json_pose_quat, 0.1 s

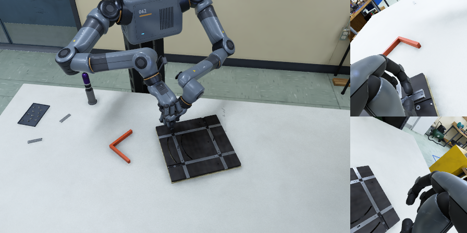R 608 -149 275, 0 0 -100, 95 32 0, 12, tips 17 26 108, 26 66 109, 6 44 75, -13 40 66. L 480 -91 57, -9 1 -100, -5 100 1, 2, tips 17 -31 107, 25 -55 110, 6 -44 69, -13 -41 61. Base. Camera 1340 -446 1087, -63 28 -73, 41 91 0
{"right": {"position": [0.608, -0.149, 0.275], "rotation": [0.001, -0.583, -0.812, 0.001], "gripper": 0.012, "thumb": [0.017, 0.026, 0.108], "index": [0.026, 0.066, 0.109], "middle": [0.006, 0.044, 0.075], "ring": [-0.013, 0.040, 0.066]}, "left": {"position": [0.480, -0.091, 0.057], "rotation": [0.045, 0.024, -0.999, -0.005], "gripper": 0.002, "thumb": [0.017, -0.031, 0.107], "index": [0.025, -0.055, 0.110], "middle": [0.006, -0.044, 0.069], "ring": [-0.013, -0.041, 0.061]}, "base": [0.000, 0.000, 0.000]}

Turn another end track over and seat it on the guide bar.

{"left": {"position": [0.480, -0.092, 0.045], "rotation": [0.036, 0.011, -0.999, -0.006], "gripper": 0.000, "thumb": [0.018, -0.034, 0.106], "index": [0.025, -0.052, 0.108], "ring": [-0.013, -0.041, 0.062]}}
